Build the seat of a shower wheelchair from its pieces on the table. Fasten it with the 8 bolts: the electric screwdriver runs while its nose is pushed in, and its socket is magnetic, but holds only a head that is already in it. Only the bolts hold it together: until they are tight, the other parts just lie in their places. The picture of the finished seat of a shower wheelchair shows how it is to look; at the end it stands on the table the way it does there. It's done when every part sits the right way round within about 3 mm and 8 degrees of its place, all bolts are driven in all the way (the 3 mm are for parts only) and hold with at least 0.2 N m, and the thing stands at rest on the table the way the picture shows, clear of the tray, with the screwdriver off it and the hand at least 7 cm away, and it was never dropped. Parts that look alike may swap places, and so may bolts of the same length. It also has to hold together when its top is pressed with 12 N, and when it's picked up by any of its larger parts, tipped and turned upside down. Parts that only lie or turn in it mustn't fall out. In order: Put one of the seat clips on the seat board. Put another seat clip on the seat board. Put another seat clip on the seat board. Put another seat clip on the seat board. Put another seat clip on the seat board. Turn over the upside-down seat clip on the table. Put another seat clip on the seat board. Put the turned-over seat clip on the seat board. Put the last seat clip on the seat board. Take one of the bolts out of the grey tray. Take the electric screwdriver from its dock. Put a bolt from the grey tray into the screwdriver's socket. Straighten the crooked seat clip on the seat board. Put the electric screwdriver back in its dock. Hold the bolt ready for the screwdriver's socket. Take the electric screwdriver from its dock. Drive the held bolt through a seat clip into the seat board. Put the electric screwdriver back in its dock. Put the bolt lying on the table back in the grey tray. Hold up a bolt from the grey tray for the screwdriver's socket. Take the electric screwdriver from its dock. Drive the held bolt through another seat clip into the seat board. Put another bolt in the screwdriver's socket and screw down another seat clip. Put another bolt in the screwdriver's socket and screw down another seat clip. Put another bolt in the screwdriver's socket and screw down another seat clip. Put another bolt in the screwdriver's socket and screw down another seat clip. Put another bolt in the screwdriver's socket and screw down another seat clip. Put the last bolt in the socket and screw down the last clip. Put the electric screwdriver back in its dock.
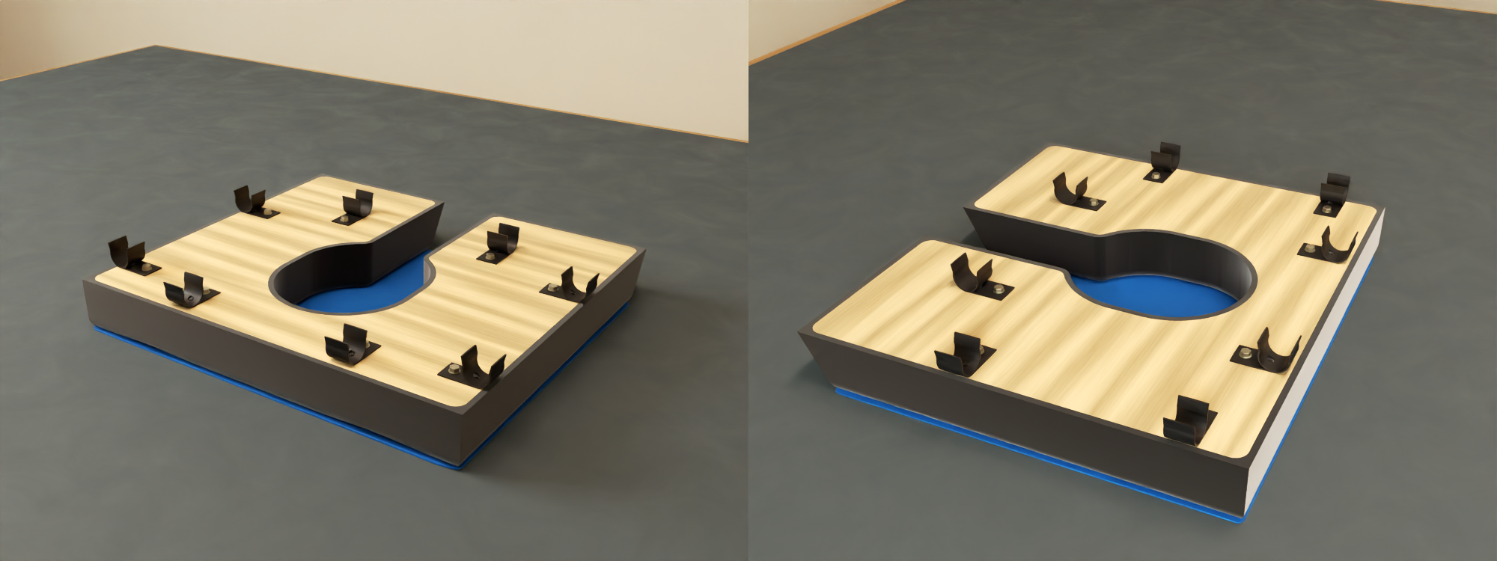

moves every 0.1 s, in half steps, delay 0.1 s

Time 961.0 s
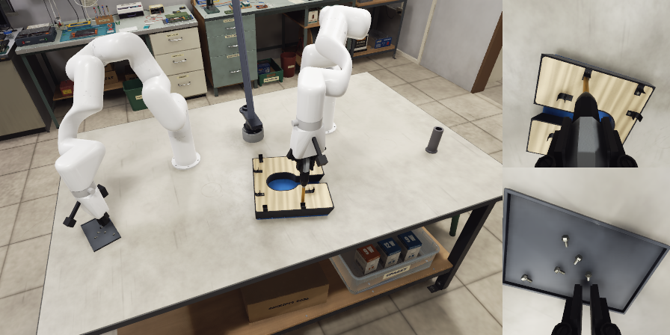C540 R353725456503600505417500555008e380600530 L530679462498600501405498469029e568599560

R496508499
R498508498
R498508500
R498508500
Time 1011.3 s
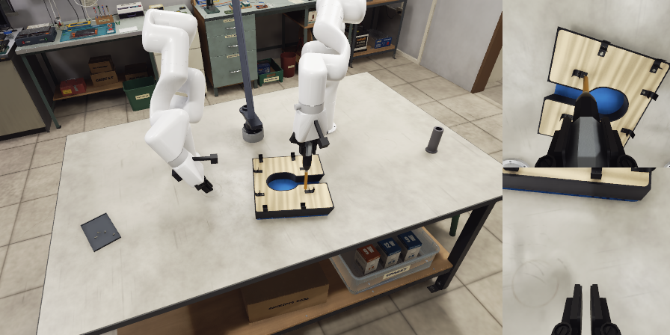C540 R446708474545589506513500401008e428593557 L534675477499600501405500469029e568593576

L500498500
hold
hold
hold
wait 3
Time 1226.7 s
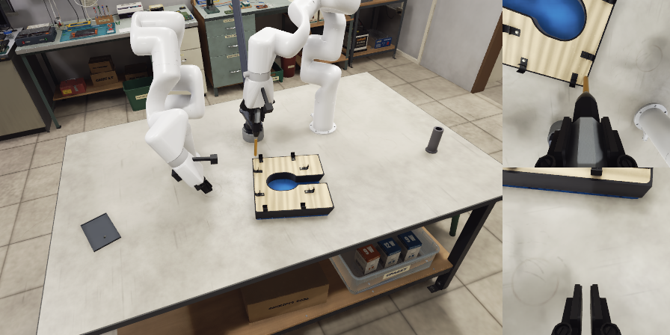C540 R446709474544590506513500401008e418592556 L494668521496600501406496467029e568591598

L505536511
L502518502
hold
L500500500
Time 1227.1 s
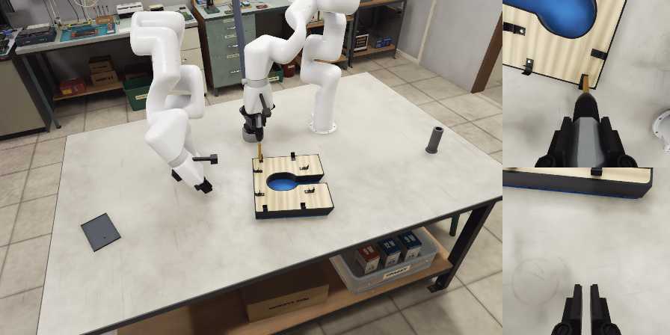C540 R446709474544590506513500401008e418592556 L495675524499600501405499469029e568591598

hold
hold
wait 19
L502498502
L503500505
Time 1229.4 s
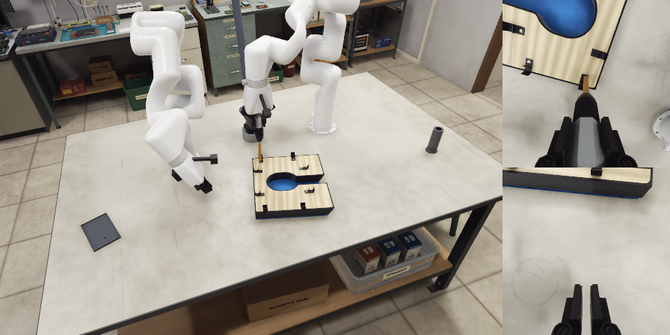C540 R446709474544590506513500401008e418592556 L495675524499600501405499469029e568591598

L503500505
hold
hold
L500500500
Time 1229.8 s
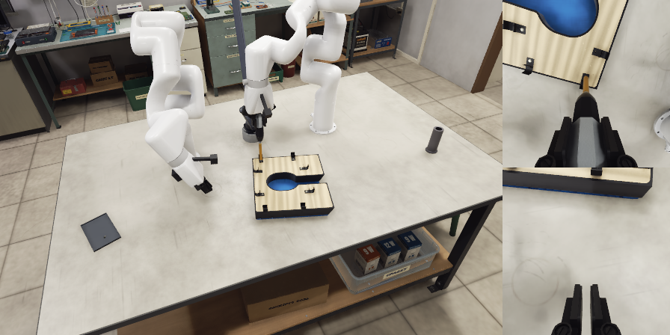C540 R446709474544590506513500401008e418592556 L495676524499600501405499469029e569591599

L500502500
L500506500
L500504500
L500504500
hold
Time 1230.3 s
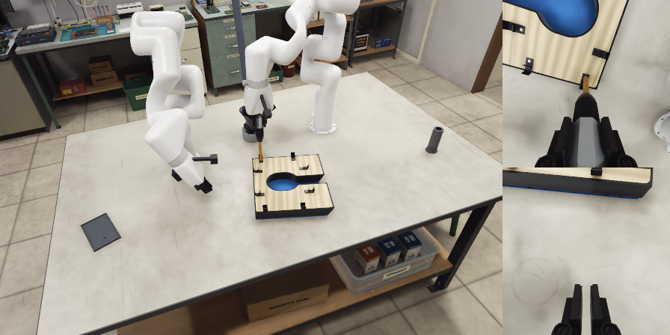C540 R446709474544590506513500401008e418592556 L495676524499600501405499469029e569591599

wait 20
L502500500
L502498500
L500498498502500498500
L499498496
hold
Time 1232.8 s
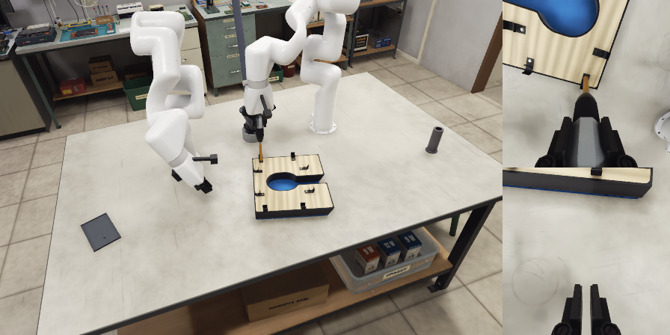C540 R446709474544590506513500401008e418592556 L495676524500600502405500469029e568591598

L500500500
hold
L500502500
L500504500
L500504498
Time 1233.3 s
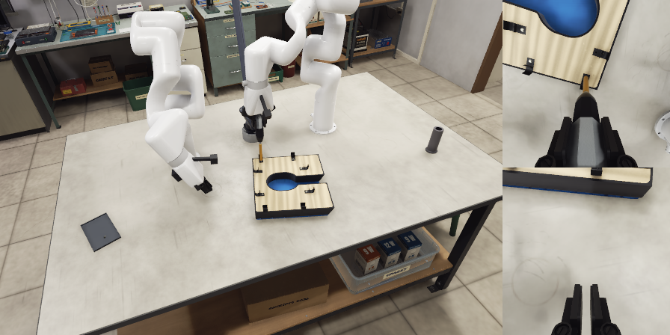C540 R446709474544590506513500401008e418592556 L495676524500600502405500469029e568591597

hold
hold
hold
hold
hold
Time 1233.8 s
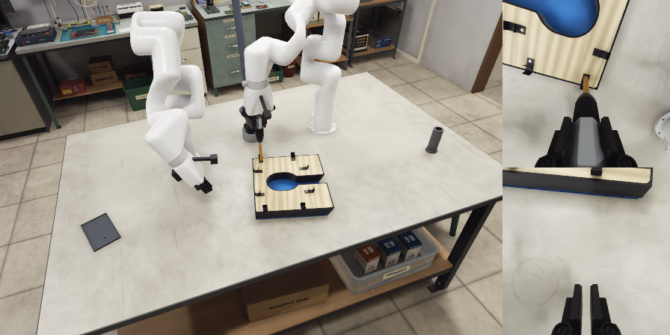C540 R446709474544590506513500401008e418592556 L495676524500600502405501469029e568591597

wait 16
L500498502500500500500
L502494502
L501494504498500500500
L499494504496500501500
hold
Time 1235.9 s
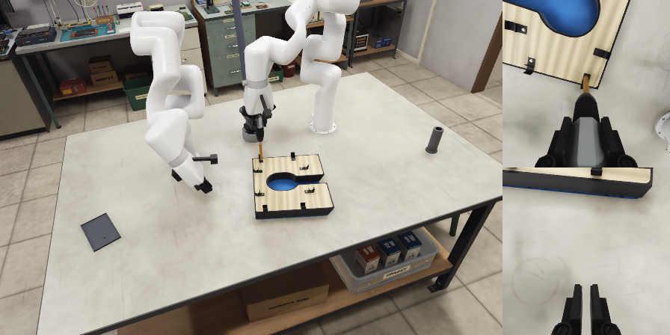C540 R446709474544590506513500401008e418592556 L495676524500600501405500469029e568591598

L500500502
hold
L498502500
L498502500
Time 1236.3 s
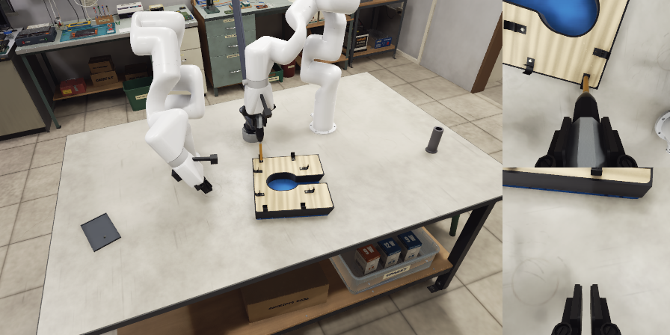C540 R446709474544590506513500401008e418592556 L495676525499600500405499469029e569591599

L500502500
hold
hold
hold
L500502500
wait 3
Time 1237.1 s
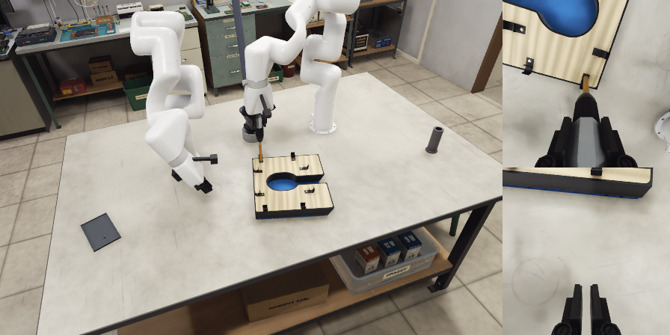C540 R446709474544590506513500401008e418592556 L495676525499600500405499469029e569591599

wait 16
L500498500
L502496500
hold
hold
hold
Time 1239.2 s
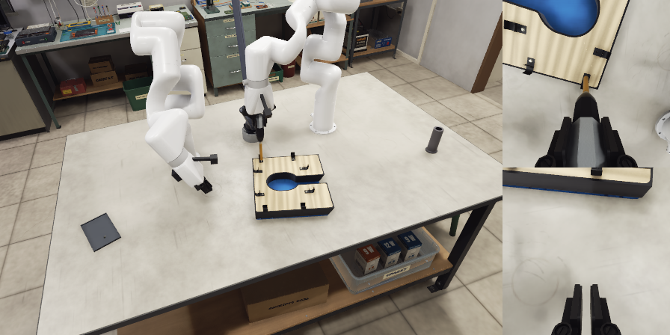C540 R446709474544590506513500401008e418592556 L495676525499600500405500470029e569591599

L500498498
L500500498
L500502498
L500502500
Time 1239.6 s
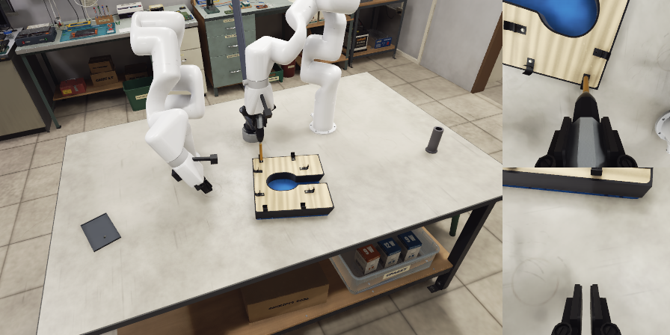C540 R446709474544590506513500401008e418592556 L495676525499600500405500470029e569591599

L498504500
hold
hold
hold
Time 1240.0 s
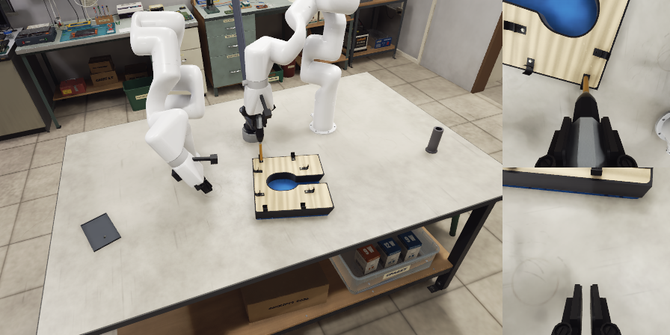C540 R446709474544590506513500401008e418592556 L495676524500600501405500469029e568591598

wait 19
L500500500500500500500
L500498500
L502496498
L504496499501500504500
hold
L500498498
L498502498
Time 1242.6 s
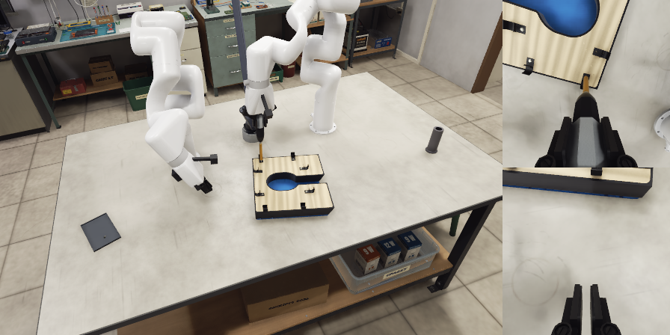C540 R446709474544590506513500401008e418592556 L496676524498600501405498469029e569591599

L500502498
L500502498
L502504500
hold
